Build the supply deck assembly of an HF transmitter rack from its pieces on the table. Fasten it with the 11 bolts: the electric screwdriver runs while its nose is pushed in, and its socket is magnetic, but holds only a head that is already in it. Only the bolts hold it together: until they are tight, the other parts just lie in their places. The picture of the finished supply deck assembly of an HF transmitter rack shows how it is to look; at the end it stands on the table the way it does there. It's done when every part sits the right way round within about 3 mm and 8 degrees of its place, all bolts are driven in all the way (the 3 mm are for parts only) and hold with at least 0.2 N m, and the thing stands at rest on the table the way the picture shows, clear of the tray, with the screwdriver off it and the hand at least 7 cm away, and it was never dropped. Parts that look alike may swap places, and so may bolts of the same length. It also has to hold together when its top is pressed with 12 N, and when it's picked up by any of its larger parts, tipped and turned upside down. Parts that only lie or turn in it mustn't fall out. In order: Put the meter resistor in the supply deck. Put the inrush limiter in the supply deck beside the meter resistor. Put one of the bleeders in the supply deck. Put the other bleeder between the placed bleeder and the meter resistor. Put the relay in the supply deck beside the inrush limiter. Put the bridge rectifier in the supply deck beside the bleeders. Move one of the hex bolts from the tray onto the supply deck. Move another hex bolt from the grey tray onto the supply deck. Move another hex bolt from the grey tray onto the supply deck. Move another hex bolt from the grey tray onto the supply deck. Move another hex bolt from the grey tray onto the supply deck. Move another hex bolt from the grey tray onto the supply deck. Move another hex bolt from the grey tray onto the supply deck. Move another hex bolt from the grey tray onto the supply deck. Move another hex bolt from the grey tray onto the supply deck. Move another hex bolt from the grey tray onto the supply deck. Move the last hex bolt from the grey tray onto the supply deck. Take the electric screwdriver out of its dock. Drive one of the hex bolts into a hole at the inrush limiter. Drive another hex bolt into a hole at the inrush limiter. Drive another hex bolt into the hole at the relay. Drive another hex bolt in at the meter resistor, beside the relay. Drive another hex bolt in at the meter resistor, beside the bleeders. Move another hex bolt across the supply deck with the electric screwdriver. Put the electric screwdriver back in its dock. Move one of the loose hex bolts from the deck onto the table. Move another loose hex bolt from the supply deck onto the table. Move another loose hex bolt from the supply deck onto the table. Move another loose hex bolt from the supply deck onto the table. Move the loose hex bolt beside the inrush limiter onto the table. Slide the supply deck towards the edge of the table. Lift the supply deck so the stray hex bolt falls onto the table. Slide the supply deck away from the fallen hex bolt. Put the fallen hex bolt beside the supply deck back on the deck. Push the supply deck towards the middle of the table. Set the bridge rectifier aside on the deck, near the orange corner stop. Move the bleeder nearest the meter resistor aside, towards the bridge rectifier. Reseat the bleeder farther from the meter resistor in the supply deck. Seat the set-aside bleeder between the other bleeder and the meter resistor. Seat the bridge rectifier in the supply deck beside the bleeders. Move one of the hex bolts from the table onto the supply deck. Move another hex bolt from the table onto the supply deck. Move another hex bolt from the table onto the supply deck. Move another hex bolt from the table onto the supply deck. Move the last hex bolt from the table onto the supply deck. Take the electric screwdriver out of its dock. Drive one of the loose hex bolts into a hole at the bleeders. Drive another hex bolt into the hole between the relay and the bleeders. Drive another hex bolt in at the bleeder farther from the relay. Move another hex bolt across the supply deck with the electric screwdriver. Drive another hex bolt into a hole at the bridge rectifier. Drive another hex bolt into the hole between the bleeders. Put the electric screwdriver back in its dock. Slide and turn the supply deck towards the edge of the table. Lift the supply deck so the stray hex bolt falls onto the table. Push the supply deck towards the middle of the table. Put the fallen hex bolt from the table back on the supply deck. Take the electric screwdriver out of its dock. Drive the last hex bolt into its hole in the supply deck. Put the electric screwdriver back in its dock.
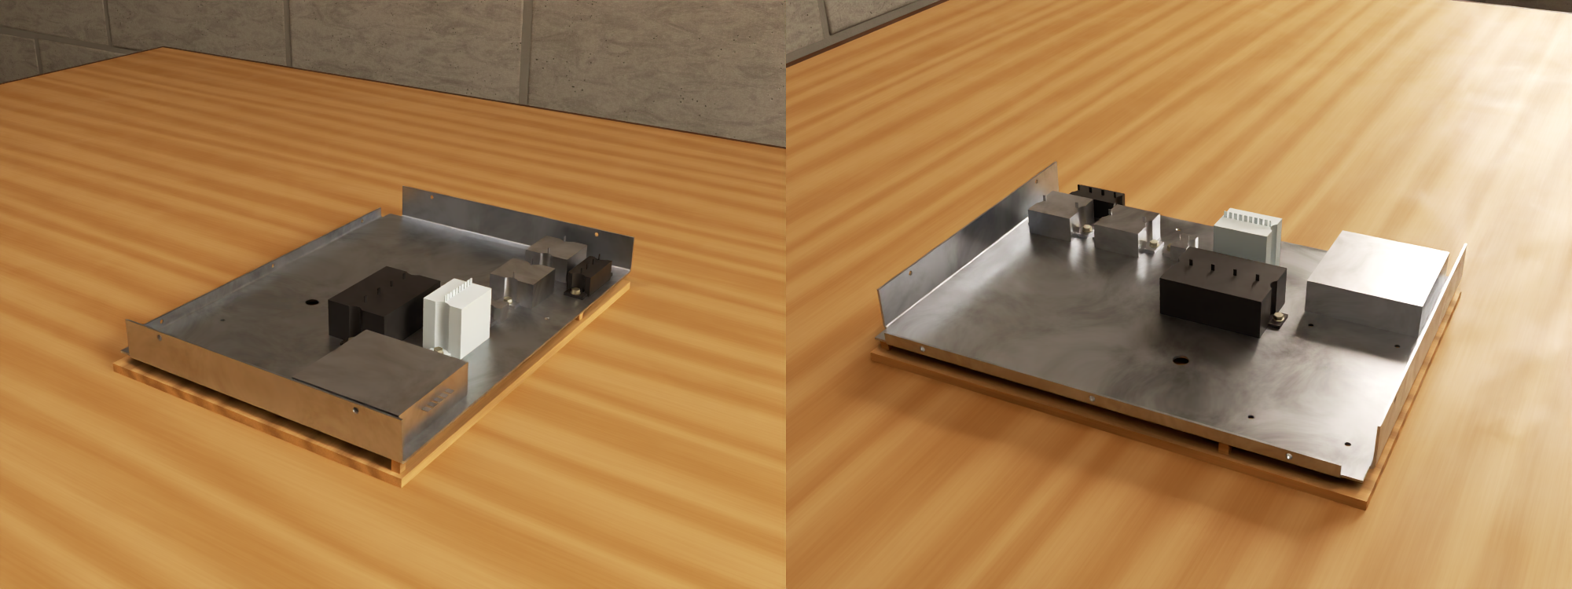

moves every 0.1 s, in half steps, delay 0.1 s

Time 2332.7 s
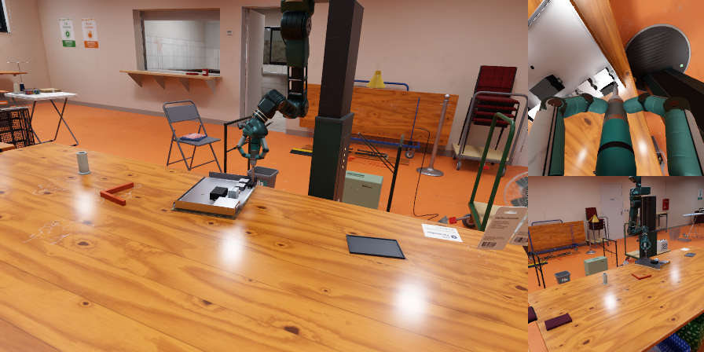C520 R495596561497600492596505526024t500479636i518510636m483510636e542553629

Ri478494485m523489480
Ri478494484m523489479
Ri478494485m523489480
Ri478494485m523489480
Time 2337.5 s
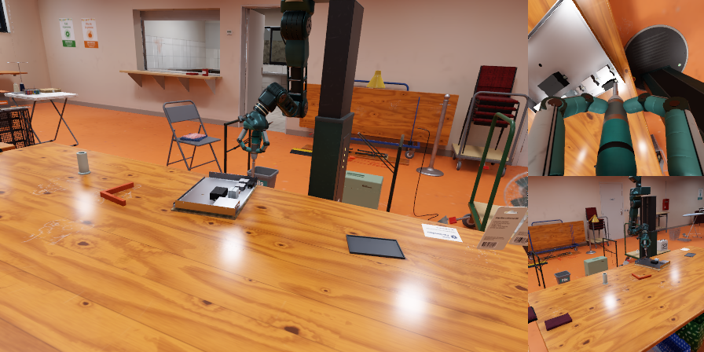C520 R496589561498600493596504526024t500479636i517510636m483510636e541553627

R473492471512500498500i478493484m523489480
R462494464513500497500i478493484m523489480
R459500466509500498500i478493484m523489480
R464506473504500499500i478493484m523489480
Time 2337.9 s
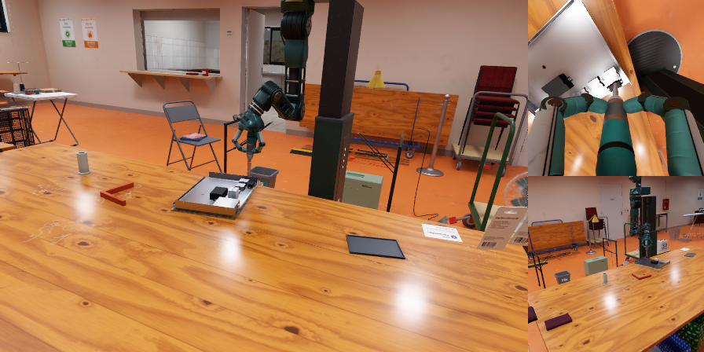C520 R491589556499600500596501527024t500479636i517510636m483510636e536555615

R476508484i478493484m523489480
R489506493i478493484m523489480
Ri478493484m523489480
Ri478493484m523489480
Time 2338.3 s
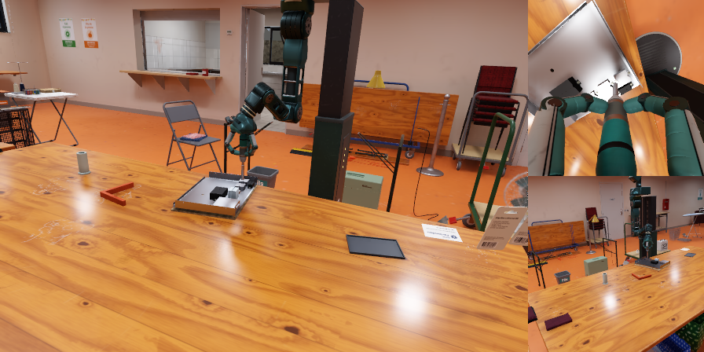C520 R485590552500600502596499527024t500479636i517510636m483510636e533556609

Ri478493484m523489480
Ri478493484m523489480
Ri478493484m523489480
R500498500i478493484m523489480
Ri478493484m523489480
Ri478493484m523489480
Ri478493484m523489480
Ri478493484m523489480
Ri478493484m523489480
Ri478493484m523489480
Ri478493484m522489480
Ri478493484m522489480
Ri478493484m522488480
Ri478493484m522488480
Ri478493484m522488480
Ri478493484m522488480
Ri478493484m522488480
Ri478493484m522488480
Ri478493484m522488480
Ri478493484m522488480
Ri478493484m522488480
Ri478493484m522488480
Ri478493484m522488480
Ri478493484m522488480
Ri478492484m522488480
Ri478492484m522488480
Ri478492484m522488480
Ri478492484m522488480
Ri478492484m522488480
Ri478492484m522488480
Ri478492484m522488480
Ri478492484m522488480
Ri478492484m522488480
Ri478492484m522488480
Ri478492484m522488480
Ri478492484m522488480
Ri478492484m522488480
Ri478492484m522488480
Ri478492484m522488480
Ri478492484m522488480
Ri478492484m522488480
Ri478492484m522488480
Ri478492484m522488480
Ri478492484m522488480
Ri478492484m522488480
Ri478492484m522488481
Ri478492484m522488481
Ri478492484m522488481
Ri478492484m522488481
Ri478492484m522488481
Ri478492484m522488481
Ri478492484m522488481
Ri478492484m522488481
Ri478492484m522488481
Ri478492484m522488481
R500502500i478492484m522488481
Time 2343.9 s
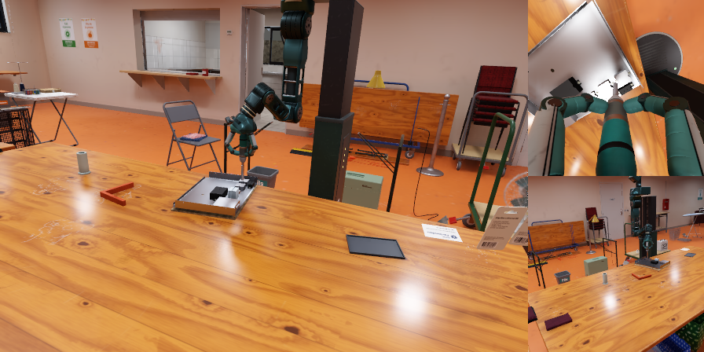C520 R485590552500600502596500527024t500479636i517510636m483510636e533556609

R500506500i478492484m522488481
R500508500i478492484m522488481
R500510500i478492484m522488481
R500512500i478492484m522488481
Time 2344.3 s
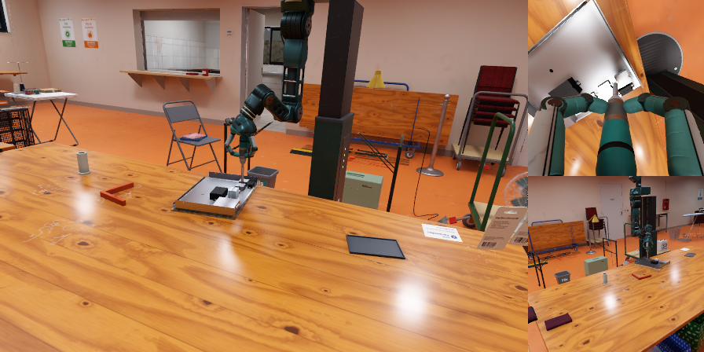C520 R485592551500600502596500527024t500479636i517510636m483510636e533556610

R503512500i478492484m522488481
R503510500i478492484m522488481
R500506500i478492484m522488481
Ri478492484m522488481
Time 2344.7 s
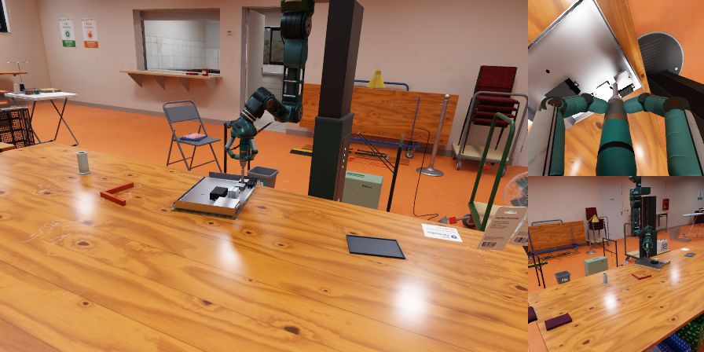C520 R486595552500600502596499527024t500479636i517510636m483510636e533556610

R499502498i478492484m522488481
Ri478492484m522488481
Ri478492484m522488481
Ri478492484m522488481
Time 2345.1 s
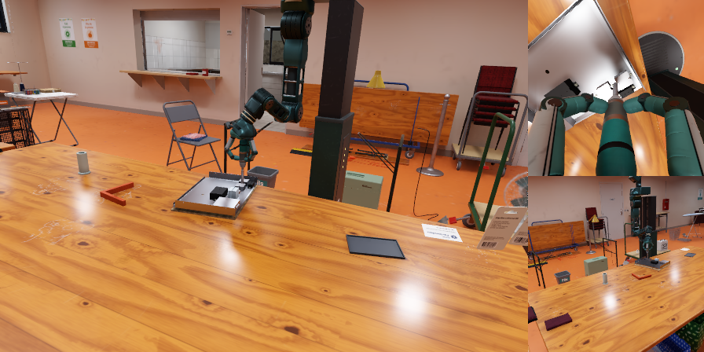C520 R485595551500600502596500527024t500479636i517510636m483510636e533556610

Ri478492484m522488481
Ri478492484
Ri478492484
Ri478492484
Ri478492484
Ri478492484
Ri478492484
Ri478492484
Ri478492484
Ri478492484
Ri478492484
Ri478492484
Ri478492484
Ri478492484
Ri478492484
Ri478492484
Ri478492484
Ri478492484
Ri478492484
Ri478492484
Ri478492484
Ri478492484
Ri478491484
Ri478491484
Ri478491484m521488481
Ri478491484
Ri478491483
Ri478491483
Ri478491483
Ri478491483
Ri478491483
Ri478491483
Ri478491483
Ri478491483
Ri478491483
Ri479491483
Ri479491483
Ri479491483
Ri479491483
Ri479491483
Ri479491483
Ri479491483
Ri479491483
Ri479491483
Ri479491483
Ri479491483
Ri479491483
Ri479491483
Ri479491483
R500498503i479491483
R501498504i479491483
R502500506i479491483
Ri479491483
Ri479491483
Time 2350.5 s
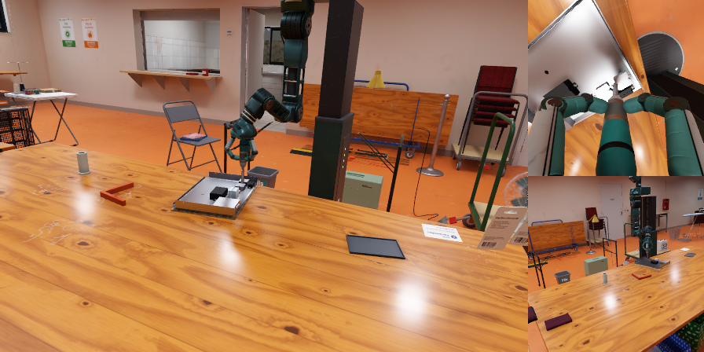C520 R486595552500600502596500527024t500479636i517510636m483510636e534556611

R501498502i479491483
Ri479491483
Ri479491483
Ri479491483
Ri479491483
Ri479491483
Ri479491483
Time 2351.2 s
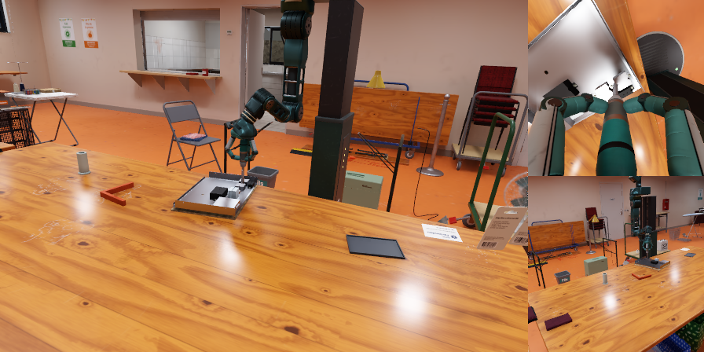C520 R486595552500600502596500527024t500479636i517510636m483510636e534556611

Ri479491483
Ri479491483
Ri479491483
Ri479491483
Ri479491483
Ri479491483
Ri479491483
Ri479491483
Ri479491483
Ri479491483
Ri479491483
Ri479491483
Ri479491483
Rt500513493i479491483
Ri479491483m520487481
Ri479491483m520487481
Ri479491483m520487481
Ri479491483m520487481
Ri479490483m520487481
Ri479490483m520487481
Ri479490483m520487481
Ri479490483m520487481
Ri479490483m520487481
Ri479490483m520487481
Ri479490483m520487481
Ri479490483m520487481
Ri479490483m520487481
Ri479490483m520487481
Ri479490483m520487481
Ri479490483m520487481
Ri479490483m520487481
Ri479490483m520487481
Ri479490483m520487481
Ri479490483m520487481
Ri479490483m520487481
Ri479490483m520487481
Ri479490483m520487481
Ri479490483m520487481
Ri479490483m520487481
Ri479490483m520487481
Ri479490483m520487481
Ri479490483m520487482
Ri479490483m520487482
R500502500t500513492i479490483m520487482
R499504498i479490483m520487482
Ri479490483m520487482
R500502500i479490483m520487482
R500502500i479490483m520487482
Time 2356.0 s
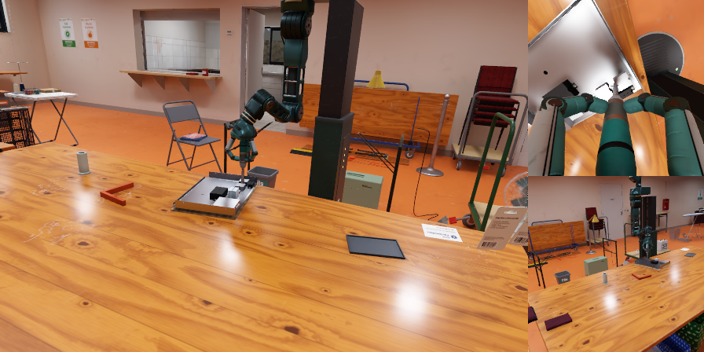C520 R486596552500600502596500527024t500479636i517510636m483510636e534556611

R498504501i479490483m520487482
Ri479490483m520487482
Ri479490483m520487482
Ri479490483m520487482
Ri479490483m520487482
R501504502i479490483m520487482
Ri479490483m520487482
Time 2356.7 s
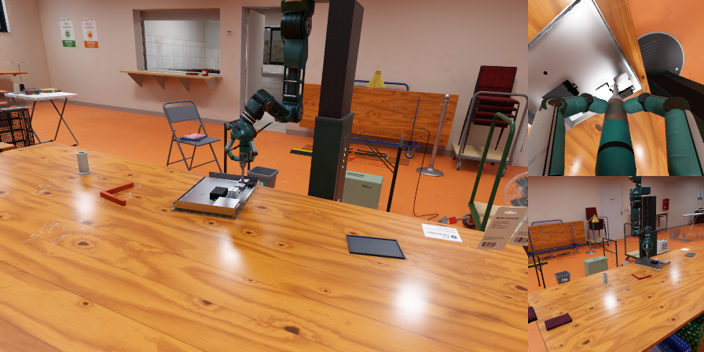C520 R485596552500600502596499527024t500479636i517510636m483510636e534556611

Ri479490483m520487482
Ri479490483m520487482
Ri479490483m520487482
Ri479490483m520487482
Ri479490483m520487482
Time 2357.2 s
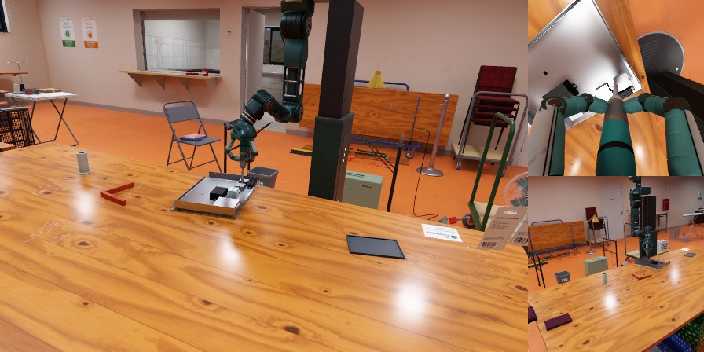C520 R486596552500600502596500527024t500479636i517510636m483510636e534556612

Ri479490483m520487482
Ri479490483m520487482
Ri479490483m520487482
Ri479490483m520487482
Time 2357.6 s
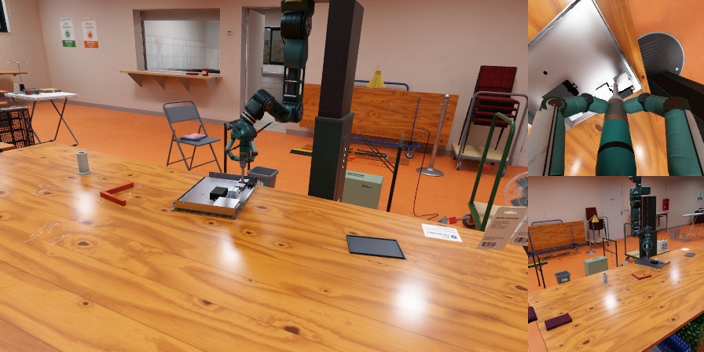C520 R486596552500600502596500527024t500479636i517510636m483510636e534556612

Ri479490483m520487482
Ri479490483m520487482
Ri479490483m520487482
Ri479490483m520487482
Ri479490483m520486482
Ri479490483m520486482
Ri479490483m520486482
Ri479490483m520486482
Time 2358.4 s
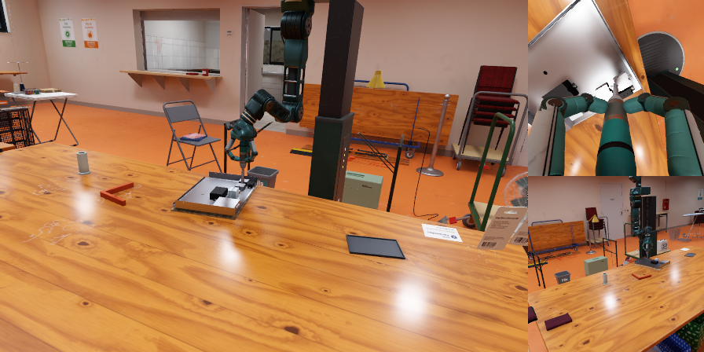C520 R486596552500600502596500527024t500479636i517510636m483510636e534556612

Ri479490483m520486482
Ri479490483m520486482
Ri479490483m520486482
Ri479490483m520486482
Ri479490483m520486482
Ri479490483m520486482
Ri479490483m520486482
Ri479490483m520486482
Ri479490483m520486482
Ri479490483m520486482
Ri479490483m520486482
Ri479489483m520486482
Ri479489483m520486482
Ri479489483m520486482
Ri479489483m520486482
Ri479489483m520486482
Ri479489483m520486482
Ri479489483m520486482
Ri479489483m520486482
Ri479489483m520486482
Ri479489483m520486482
Ri479489483m520486482
Ri479489483m519486482
Ri479489483m519486482
Ri479489483m519486482
Ri480489483m519486482
Ri480489483m519486482
Ri480489483m519486482
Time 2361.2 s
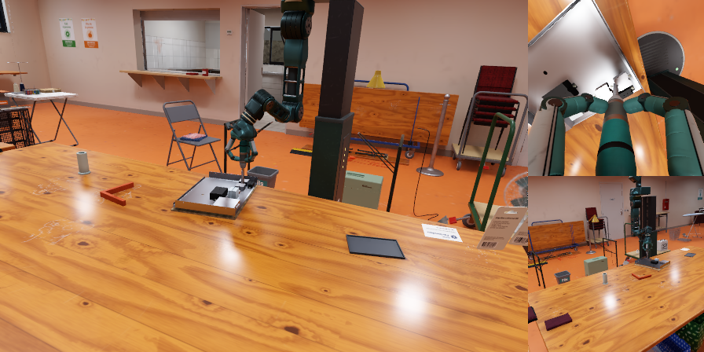C520 R486596552500600502596500527024t500479636i517510636m483510636e534556612

Ri480489483m519486482
Ri480489483m519486482
Ri480489483m519486482
Ri480489483m519486482
R500504500503500500500i480489483m519486482
Ri480489483m519486482
R499506498503500500500i480489483m519486482
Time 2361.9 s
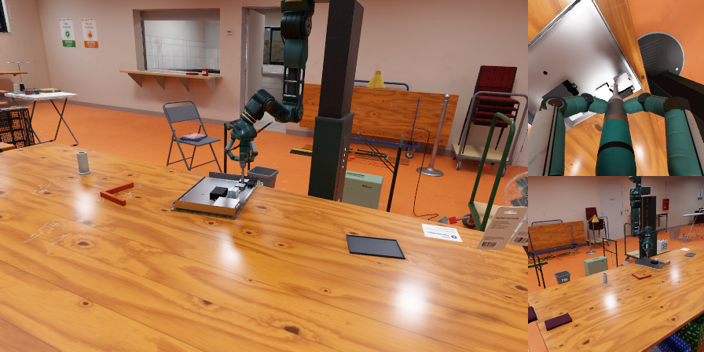C520 R486596552500600502596500527024t500479636i517510636m483510636e534556611

Ri480489483m519486482
R499506498504500499500m519486482
R500506497m519486482
R500508497m519486482
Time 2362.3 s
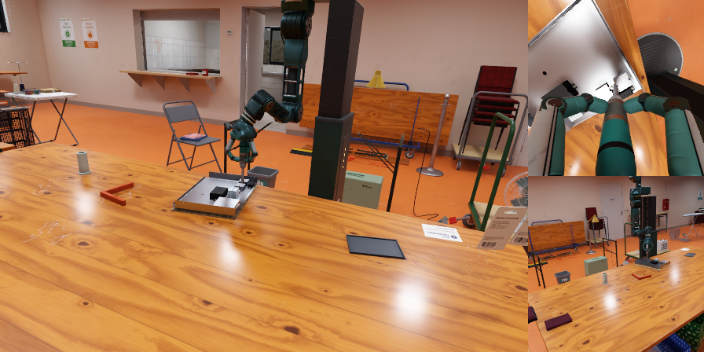C520 R486597552500600504596499527024t500479636i517510636m483510636e533556610

R500510497503500500500m519486482
R499512498m519486482
R500514500m519486482
R500512500m519486483
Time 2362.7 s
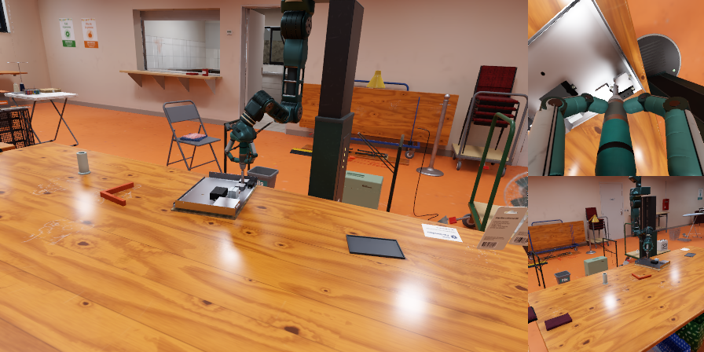C520 R485597551500600506596498527024t500479636i517510636m483510636e533556609

R500510500i480489484m519486483
Ri480489484m519486483
Ri480489484m519486483
Ri480489484m519486483
Ri480489484m519486483
R500506500i480489484m519486483
R501502502i480489484m519486483
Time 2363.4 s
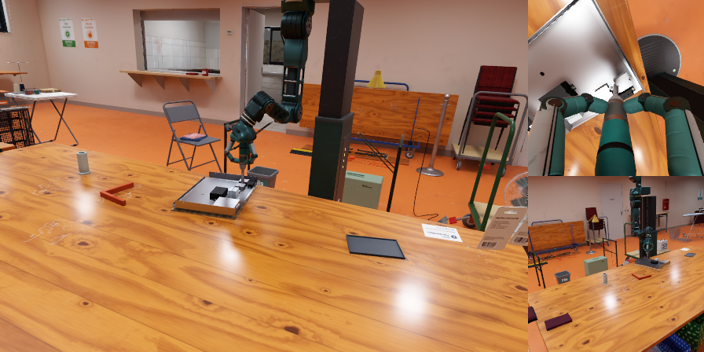C520 R485598551500600506596498527024t500479636i518510636m483510636e533556609

R500498500m519486483
R500498500m519486483
R500500500m519486483
Rm519486483
